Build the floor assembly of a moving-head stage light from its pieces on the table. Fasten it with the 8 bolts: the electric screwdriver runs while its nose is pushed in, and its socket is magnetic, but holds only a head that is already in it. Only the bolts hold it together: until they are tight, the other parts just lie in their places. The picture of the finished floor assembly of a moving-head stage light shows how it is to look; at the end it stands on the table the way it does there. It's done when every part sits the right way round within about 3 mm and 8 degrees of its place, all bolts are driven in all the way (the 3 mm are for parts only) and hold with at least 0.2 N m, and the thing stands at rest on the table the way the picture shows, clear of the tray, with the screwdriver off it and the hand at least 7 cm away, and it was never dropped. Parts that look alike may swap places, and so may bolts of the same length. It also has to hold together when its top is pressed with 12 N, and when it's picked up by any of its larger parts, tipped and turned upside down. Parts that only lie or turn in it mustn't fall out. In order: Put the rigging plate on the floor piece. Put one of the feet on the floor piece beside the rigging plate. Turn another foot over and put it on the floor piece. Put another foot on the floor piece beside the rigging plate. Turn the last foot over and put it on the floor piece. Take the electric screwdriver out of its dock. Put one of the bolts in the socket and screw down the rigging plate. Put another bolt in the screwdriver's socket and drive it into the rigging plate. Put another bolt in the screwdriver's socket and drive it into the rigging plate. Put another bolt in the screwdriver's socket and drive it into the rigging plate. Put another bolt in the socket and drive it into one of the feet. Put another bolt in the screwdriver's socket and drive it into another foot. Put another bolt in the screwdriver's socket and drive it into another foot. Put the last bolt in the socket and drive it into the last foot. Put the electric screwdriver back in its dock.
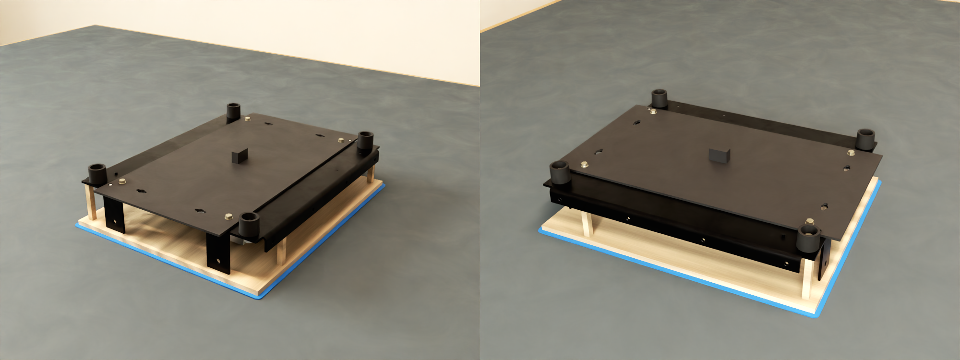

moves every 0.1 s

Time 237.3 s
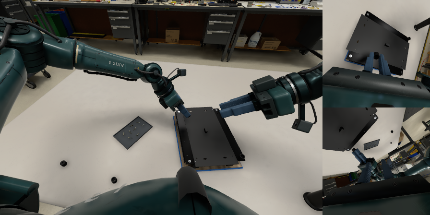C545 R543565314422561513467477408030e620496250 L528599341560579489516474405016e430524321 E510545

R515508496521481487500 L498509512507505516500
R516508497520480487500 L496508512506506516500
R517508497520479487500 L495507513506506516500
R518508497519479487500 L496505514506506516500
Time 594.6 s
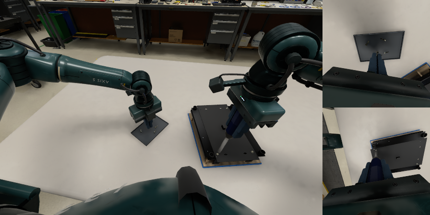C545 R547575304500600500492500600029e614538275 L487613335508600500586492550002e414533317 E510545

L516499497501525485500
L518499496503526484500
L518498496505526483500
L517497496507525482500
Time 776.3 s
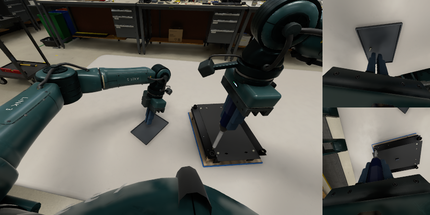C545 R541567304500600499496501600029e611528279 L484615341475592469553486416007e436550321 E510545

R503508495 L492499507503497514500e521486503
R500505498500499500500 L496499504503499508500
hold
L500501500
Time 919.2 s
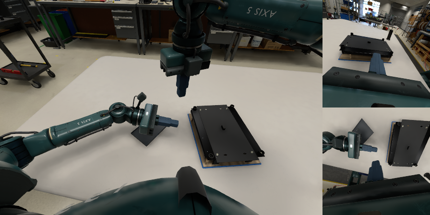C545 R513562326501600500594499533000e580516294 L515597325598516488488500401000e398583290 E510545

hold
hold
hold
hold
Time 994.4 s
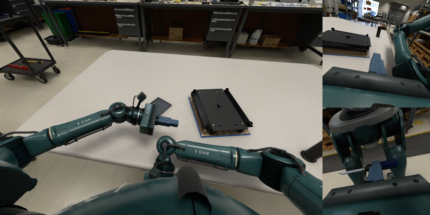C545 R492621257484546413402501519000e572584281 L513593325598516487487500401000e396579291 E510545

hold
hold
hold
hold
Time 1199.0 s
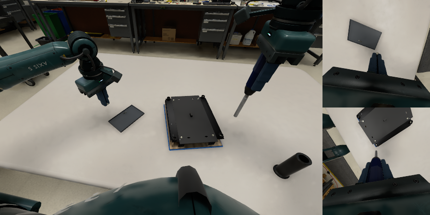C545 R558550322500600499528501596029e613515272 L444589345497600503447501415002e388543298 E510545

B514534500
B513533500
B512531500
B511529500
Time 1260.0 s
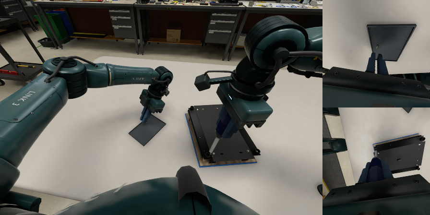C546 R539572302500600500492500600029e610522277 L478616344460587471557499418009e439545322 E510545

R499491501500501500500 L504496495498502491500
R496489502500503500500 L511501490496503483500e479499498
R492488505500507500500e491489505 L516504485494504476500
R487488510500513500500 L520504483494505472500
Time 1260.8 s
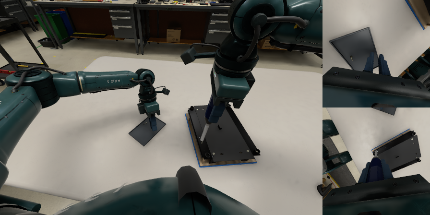C546 R531564308500600500524500597029e601515283 L492617332518591464530460414014e418552317 E510545

R488494512500519500500 L520493488501504470500
R488494512500518500500 L519489489503504470500
R488494512500518500500 L518485492504503471500
R487494512501518500500 L516482494506503471500
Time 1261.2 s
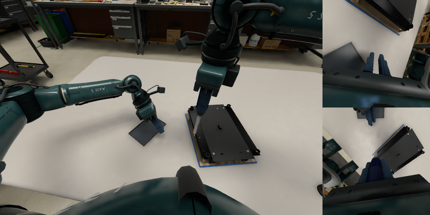C546 R526562314500600499551500586029e595513286 L501612328554576465505455411014e406559310 E510545

R487494512501518500500e485491504 L514480495507502471500
R487494513500518500500 L512478495508500471500
R486494513500518500500 L509476496509499471500
R485493513501517500500 L506476497510499472500
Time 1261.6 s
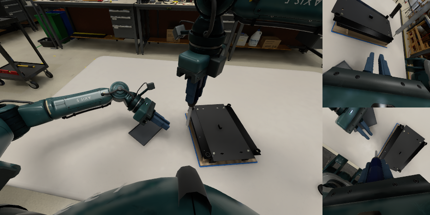C546 R520559320500600500573500569029e588509288 L506601326582550472487469406014e397567301 E510545

R486494512501516500500 L503477497510498473500
R487496512500513500500 L501479497511496473500
R489497510500509500500 L499483500511495475500
R492499506500506500500 L498490503510495478500
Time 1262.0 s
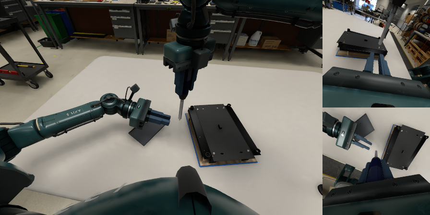C546 R514557325501600500585499553029e581507291 L507592325597517483484491402014e393577290 E510545

R495500503500503501500 L501495503507496484500
R498500501500501501500 L508498500503498492500
L511500498
Le502498503
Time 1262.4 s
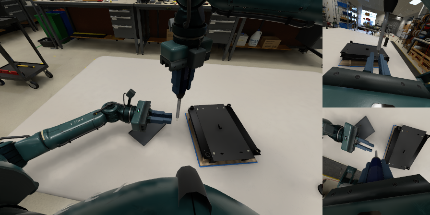C546 R513557325500600500586500550029e580507291 L509591326599503487487500401014e395584286 E510545

hold
R500500500
hold
hold
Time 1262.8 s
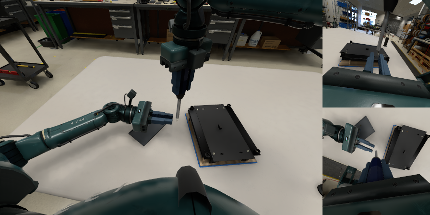C546 R513558326500600500586500550029e580508291 L509591326599504487487500401014e395584286 E510545

hold
hold
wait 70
L503500499
L506501497
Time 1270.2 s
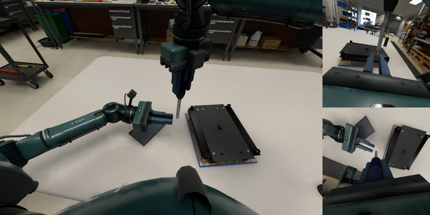C546 R513558326500600500586500550029e580508291 L510591326599504487487500401014e396584287 E510545

L508500496
L508499497
L507499499
L507500499
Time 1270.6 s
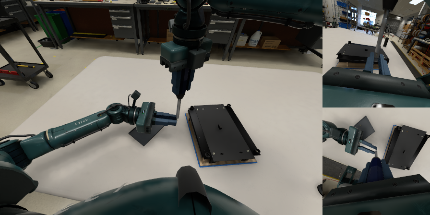C546 R513558326500600500586500550029e580508291 L513591324599504487487500401014e397584288 E510545

L505500500
L502500500
hold
hold
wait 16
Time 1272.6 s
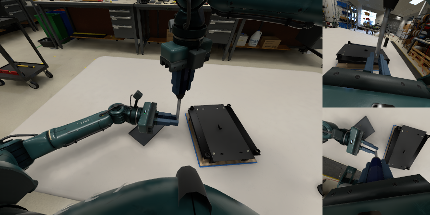C546 R513558326500600500586500550029e580508291 L514591324599504487487500401014e398585288 E510545

hold
hold
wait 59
L500500501
hold
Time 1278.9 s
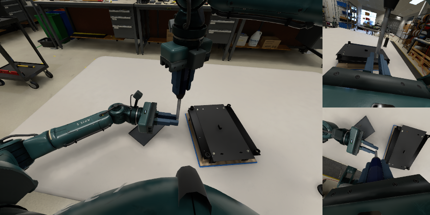C546 R513558326500600500586500550029e580508291 L514591325599504487487500401014e398585288 E510545

hold
L500500500500500500496
hold
L500500500500500500496
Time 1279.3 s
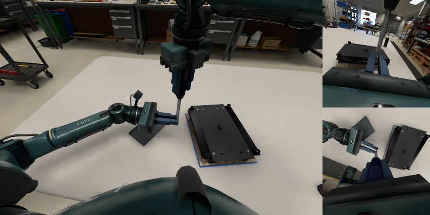C546 R513558326500600500586500550029e580508291 L514591325599504487487500401007e398585288 E510545

hold
hold
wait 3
L500500500500500500504
L500500500500500500504
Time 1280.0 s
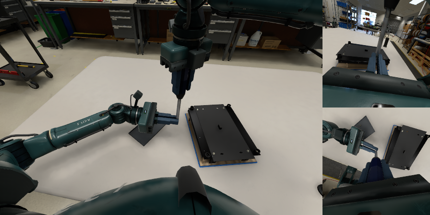C546 R513558326500600500586500550029e580508291 L514591325599504487487500401006e398585288 E510545

L500500500500500500504
L500500500500500500497
hold
hold
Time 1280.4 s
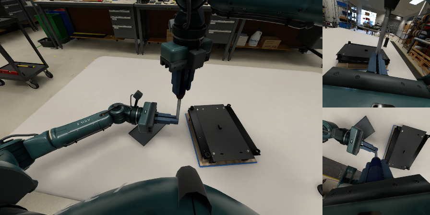C546 R513558326500600500586500550029e580508291 L514591325599504487487500401003e398585288 E510545

hold
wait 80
L500500500500500500511
hold
hold
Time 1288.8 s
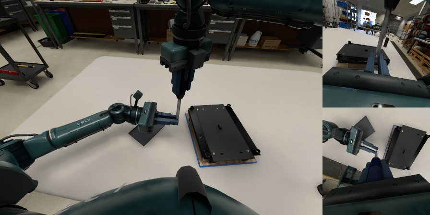C546 R513558326500600500586500550029e580508291 L514591325599504487487500401015e398585288 E510545

hold
hold
hold
hold
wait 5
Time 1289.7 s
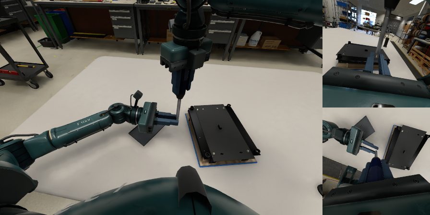C546 R513558326500600500586500550029e580508291 L514591325599504487487500401014e398585288 E510545

hold
hold
hold
hold
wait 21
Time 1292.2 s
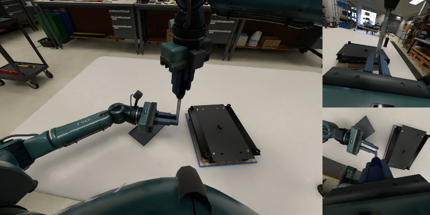C546 R513558326500600500586500550029e580508291 L514591325599504487487500401014e398585288 E510545

hold
hold
hold
hold
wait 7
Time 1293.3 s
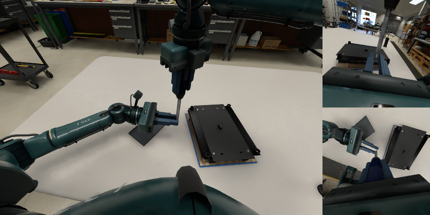C546 R513558326500600500586500550029e580508291 L514591325599504487487500401014e398585288 E510545

hold
hold
hold
hold
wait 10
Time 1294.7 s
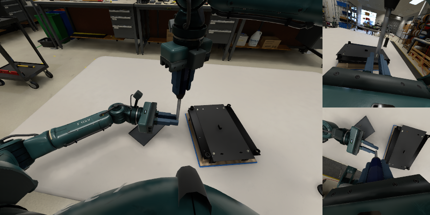C546 R513558326500600500586500550029e580508291 L514591325599504487487500401014e398585288 E510545

hold
hold
hold
hold
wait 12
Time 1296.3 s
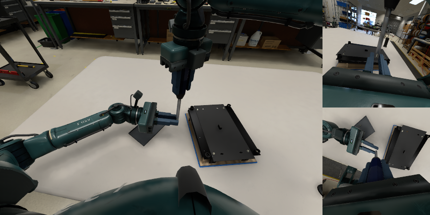C546 R513558326500600500586500550029e580508291 L514591325599504487487500401014e398585288 E510545

hold
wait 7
L499499500
L493499501
L487500501500500501500
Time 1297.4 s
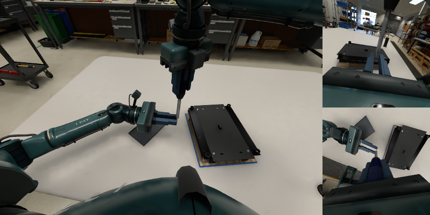C546 R513558326500600500586500550029e580508291 L512591325599504487487500401014e397584288 E510545

L490499498497502507500
L497497495493504514500
L501499495491505520500
L501504496489505525500
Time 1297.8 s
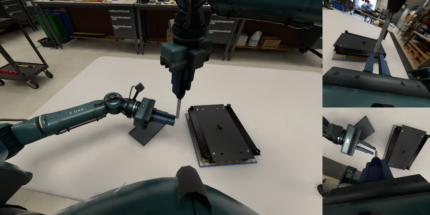C546 R513558326500600500586500550029e580508291 L511591323595525479483485403014e394574294 E510545

R503500497500498500500 L497510499489504527500
R507502494500495500500 L492517503489503527500
R511503490500490500500 L489522505489502528500
R514504486500486500500 L487525506490501528500
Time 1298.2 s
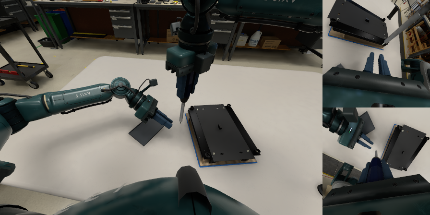C546 R517559322500600500580500560029e583508290 L507599324576557469490463408014e399562304 E510545

R517505484500483500500 L485525507492499528500
R518505483500479500500 L484525508493498529500
R517506485500478500500 L483523508494498529500
R515507486499478500500 L481521508495497529500
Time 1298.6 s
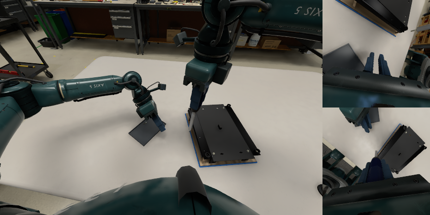C546 R524562315500600500558500582029e592511287 L500610328546581463511454412014e407555312 E510545

R514507487499478499500 L480517510497496529500
R514507487500478500500e515505492 L480514512498496529494
R515507486500478500500 L479510514500496529500
R516507486500478500500 L478507514501495529500e530483512
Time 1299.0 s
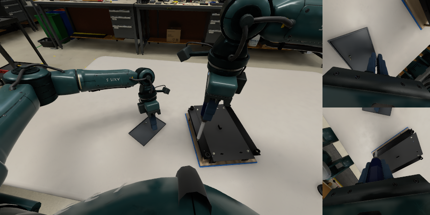C546 R529565310500600500531500595029e599515284 L491615333514592463533460414007e419549318 E510545

R516508485500479500500 L477504516502495529500
R516508485500479500500 L478503518504495529500
R515510486499482500500 L480501518505496527500
R512510488500486500500 L483499517505496524500
